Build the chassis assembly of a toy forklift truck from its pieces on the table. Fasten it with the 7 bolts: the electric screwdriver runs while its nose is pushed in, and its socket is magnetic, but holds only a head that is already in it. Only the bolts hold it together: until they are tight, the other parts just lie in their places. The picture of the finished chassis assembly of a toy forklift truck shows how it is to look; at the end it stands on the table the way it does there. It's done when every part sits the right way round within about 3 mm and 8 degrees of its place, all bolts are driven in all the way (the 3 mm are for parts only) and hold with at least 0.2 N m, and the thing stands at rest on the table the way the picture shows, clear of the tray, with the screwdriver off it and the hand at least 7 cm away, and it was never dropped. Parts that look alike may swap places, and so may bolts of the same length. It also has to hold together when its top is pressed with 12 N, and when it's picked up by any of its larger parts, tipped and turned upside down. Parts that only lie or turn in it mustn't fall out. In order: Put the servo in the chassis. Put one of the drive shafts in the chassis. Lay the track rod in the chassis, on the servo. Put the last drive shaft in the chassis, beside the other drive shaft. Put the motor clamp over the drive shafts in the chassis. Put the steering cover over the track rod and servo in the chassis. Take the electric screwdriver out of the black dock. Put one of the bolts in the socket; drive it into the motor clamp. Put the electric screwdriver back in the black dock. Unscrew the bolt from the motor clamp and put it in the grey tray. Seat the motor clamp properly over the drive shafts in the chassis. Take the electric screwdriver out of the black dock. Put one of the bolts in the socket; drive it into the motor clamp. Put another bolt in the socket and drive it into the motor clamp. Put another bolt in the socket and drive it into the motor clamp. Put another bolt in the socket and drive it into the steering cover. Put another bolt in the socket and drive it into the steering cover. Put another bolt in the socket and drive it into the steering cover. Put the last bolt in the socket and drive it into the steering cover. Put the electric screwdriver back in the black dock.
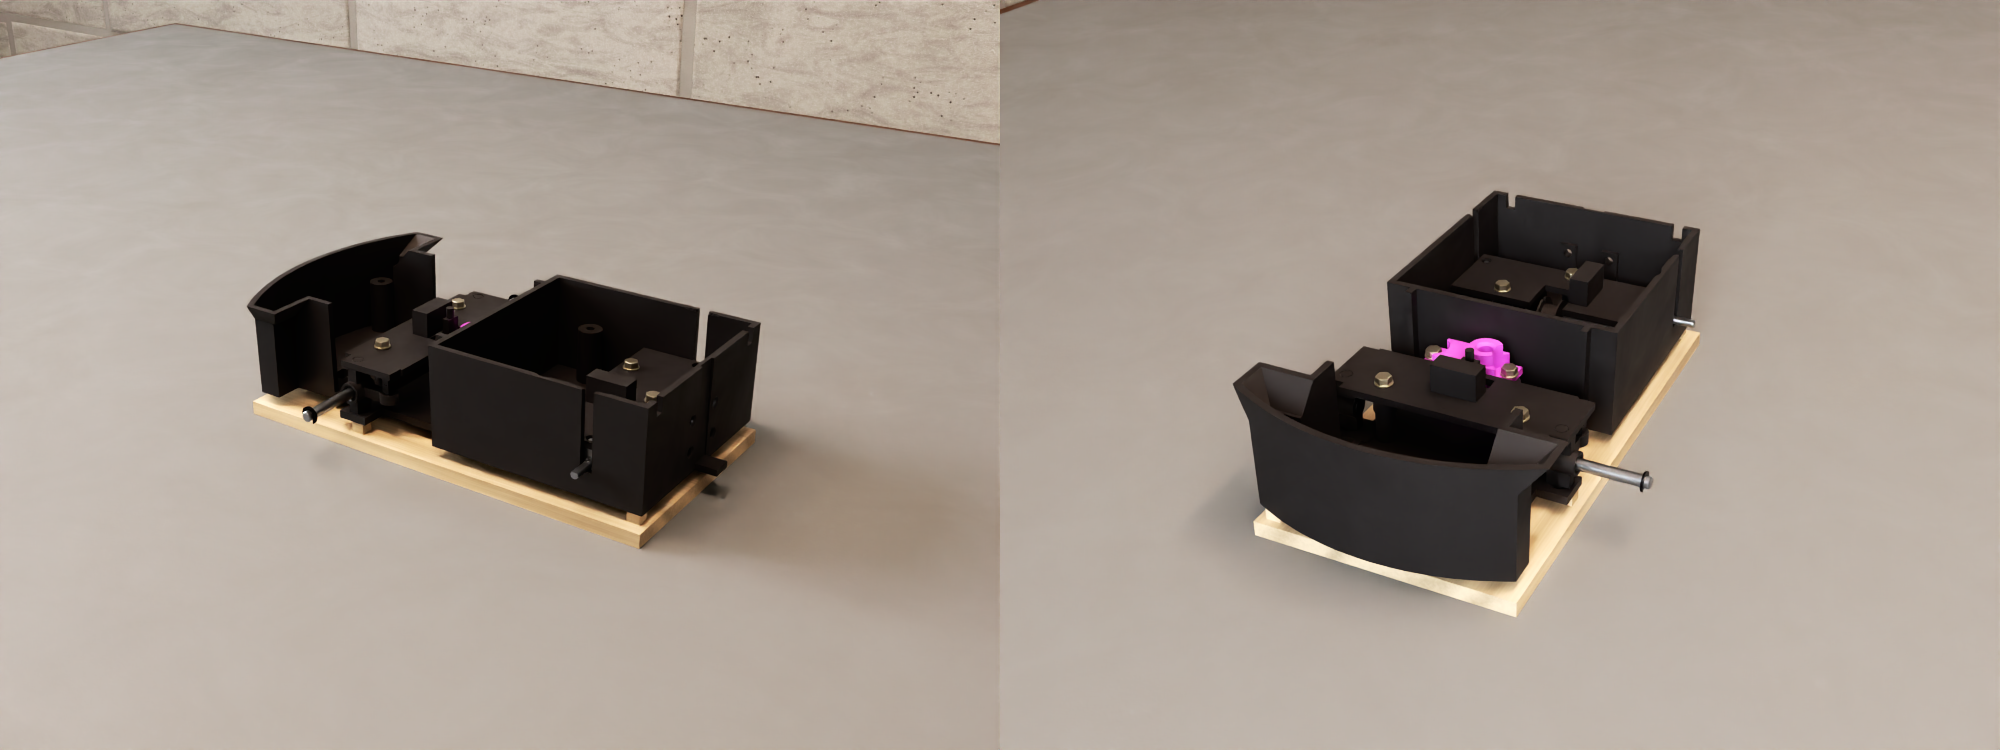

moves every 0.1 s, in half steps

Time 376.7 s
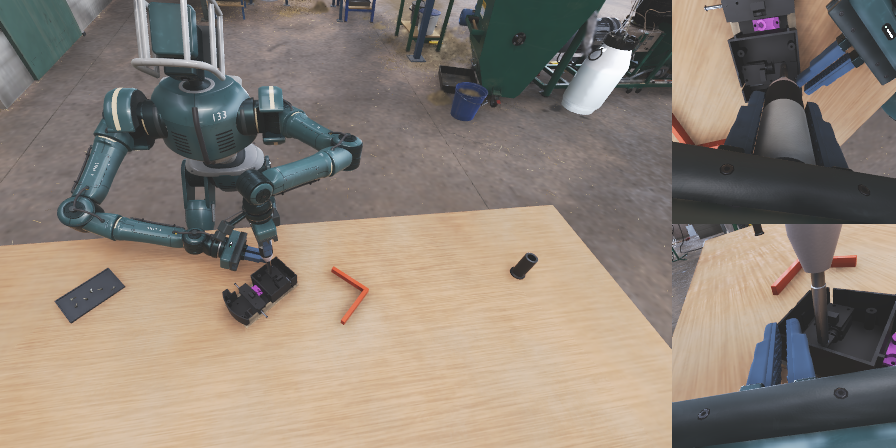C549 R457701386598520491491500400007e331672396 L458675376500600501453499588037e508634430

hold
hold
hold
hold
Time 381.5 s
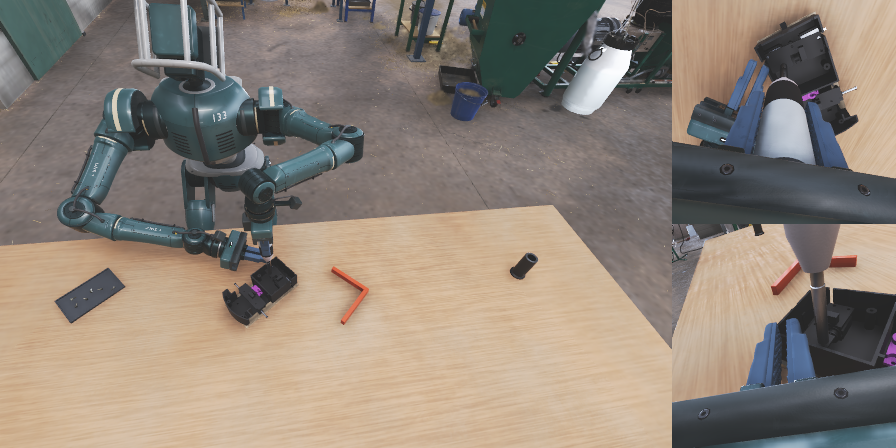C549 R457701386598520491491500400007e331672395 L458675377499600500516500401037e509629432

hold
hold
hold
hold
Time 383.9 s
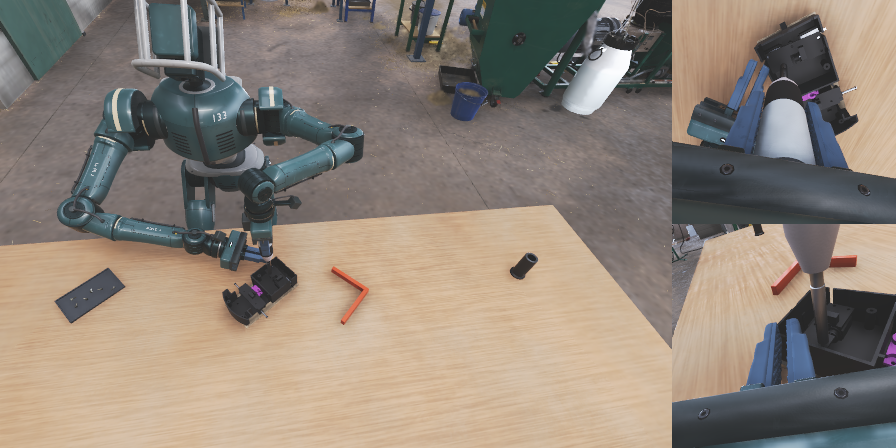C549 R458701386598520491491500400007e331672395 L458675377500600500516500401037e509629432

hold
hold
hold
hold
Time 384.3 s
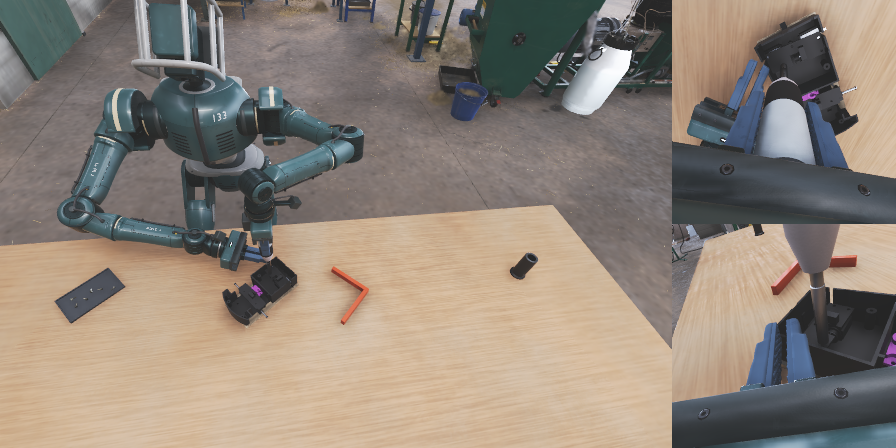C549 R458701386598520491491500400007e331672395 L458675377500600500516500401037e509629432

hold
hold
hold
hold
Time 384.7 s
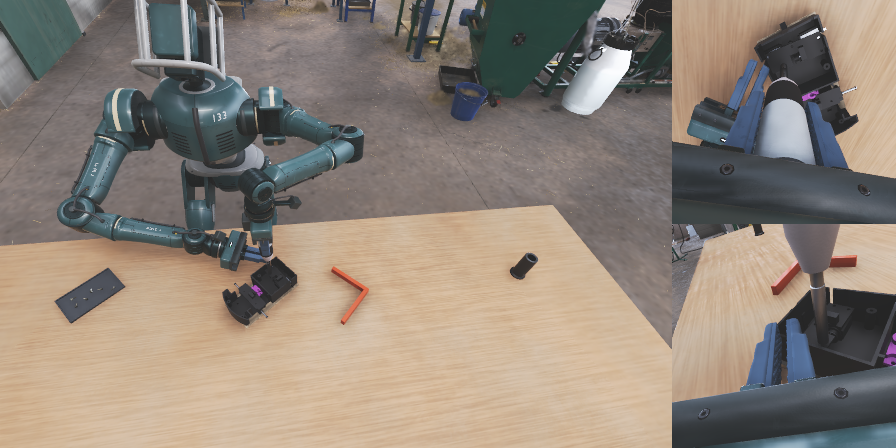C549 R458701386598520491491500400007e331672395 L458675377500600500516500401037e509629432

hold
hold
hold
hold
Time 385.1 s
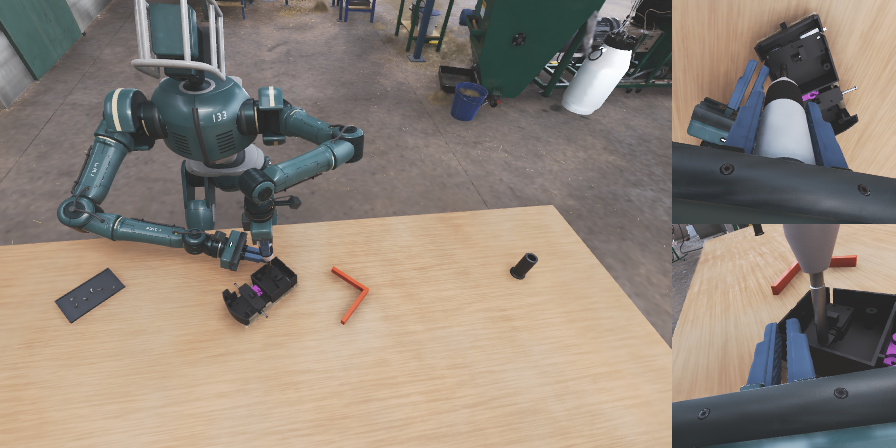C549 R458701386598520491491500400007e331672395 L458675377500600500516500401037e509629432

hold
hold
hold
hold
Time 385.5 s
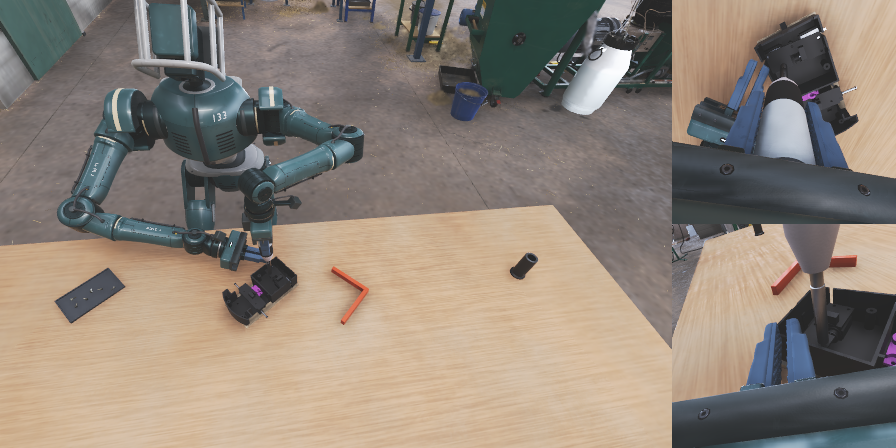C549 R458701386598520491491500400007e331672395 L458675377500600500516500401037e509629432

hold
hold
hold
hold
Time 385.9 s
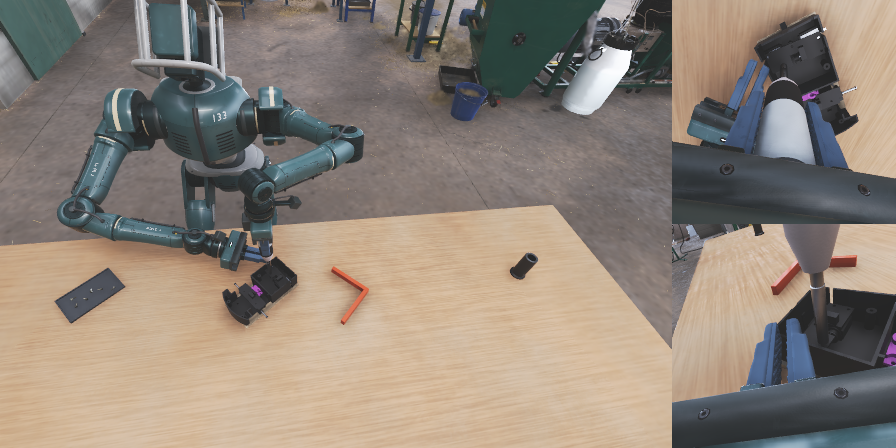C549 R458701386598520491491500400007e331672395 L458675377500600500516500401037e509629432

hold
L502496499
hold
hold
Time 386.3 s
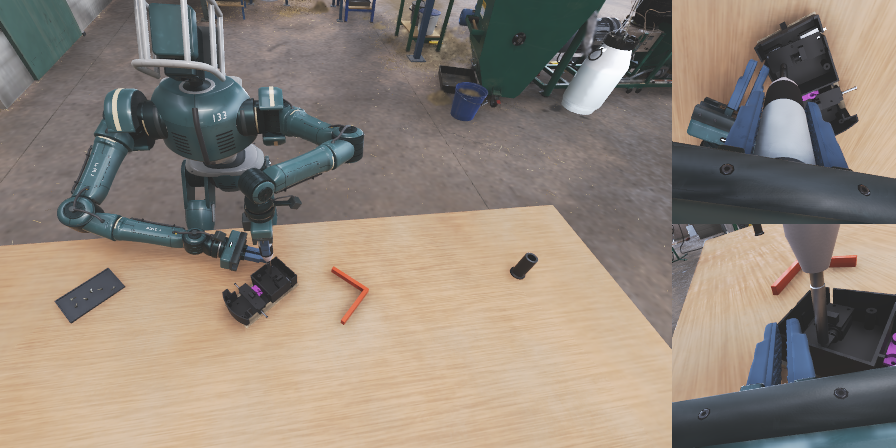C549 R458701386598520491491500400007e331672395 L458675377499600500516500401037e509629432

hold
hold
hold
L502494499
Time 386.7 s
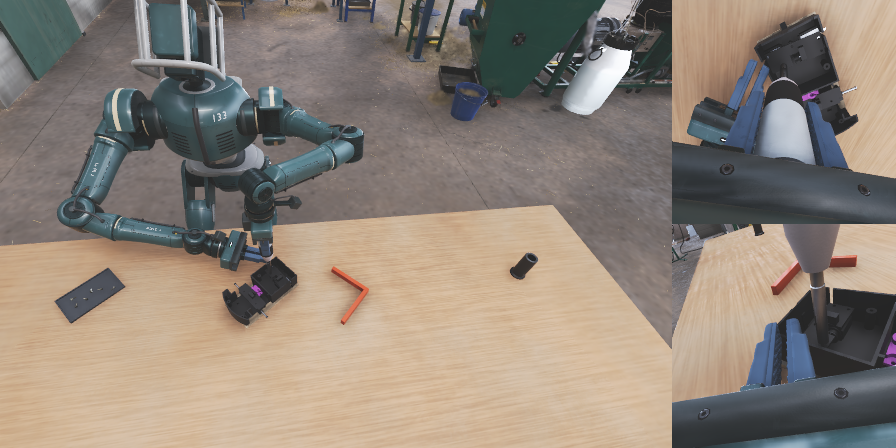C549 R458701386598520491491500400007e331672395 L458675377499600500516500401037e509629432

L502490499
L500488500
L498490501
L498488501
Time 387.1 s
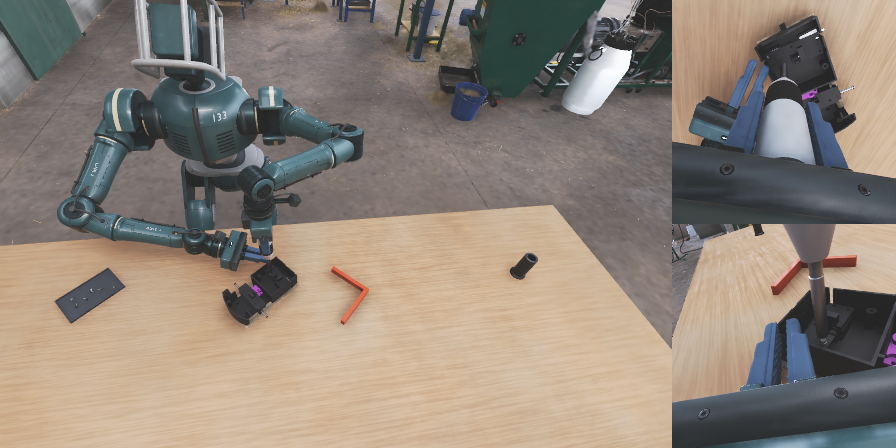C549 R458701386598520491491500400007e331672395 L458673377500600499516499401037e509628432

L500482500
L499480498
L499480498
L499484498501484502500
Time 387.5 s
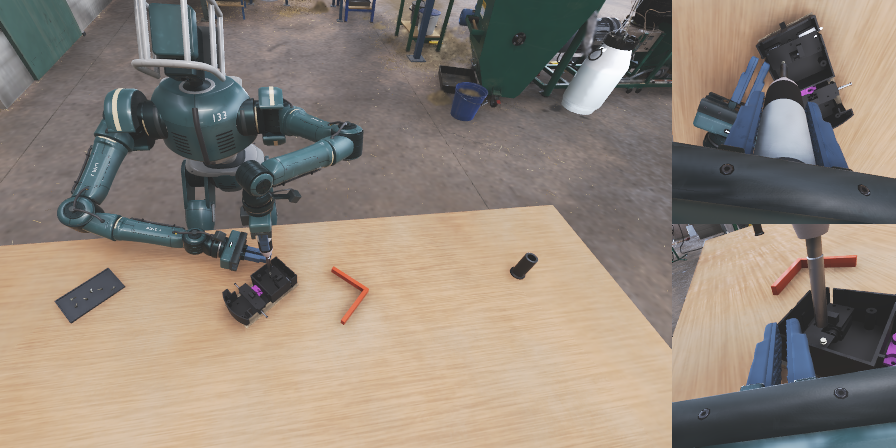C549 R458701386598520491491500400007e331672395 L458670377500600500516499401037e508626431

L500490500501460502500
L500496500500456500500
L500500500500470500500
L499500498500482500500
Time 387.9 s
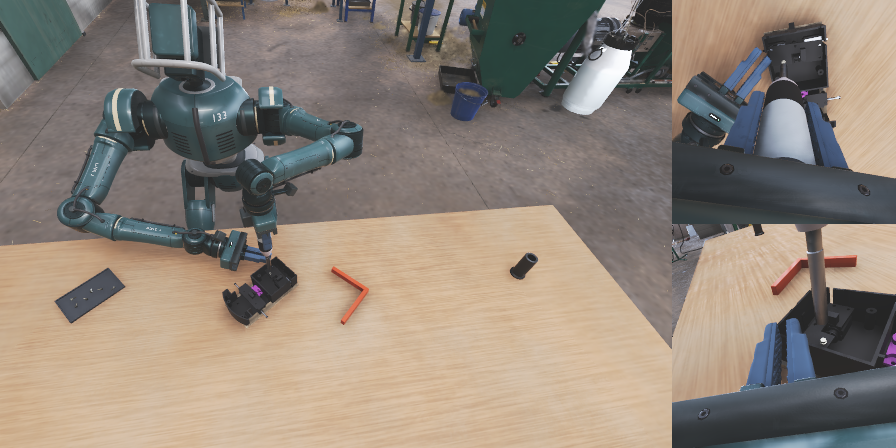C549 R458701386598520491491500400007e331672395 L458669377500600500541500409037e508625432

L502498499500484500500
L502498499500484500500
L500498500500484500500
L500498500500484500500
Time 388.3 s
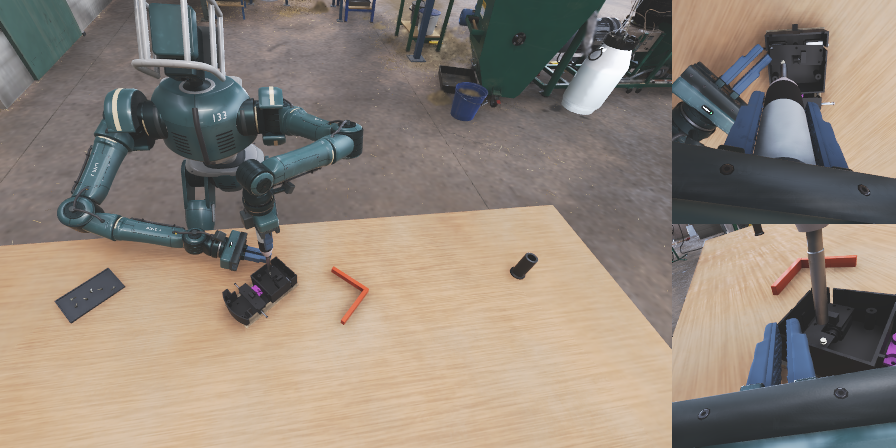C549 R458701386598520491491500400007e331672395 L458669377500600500552500415037e508625432

L500498500500484500500e499486503
L497498499502484499500e494466505
L491500500502488499500e481424515
L498498501500486500500e469392527
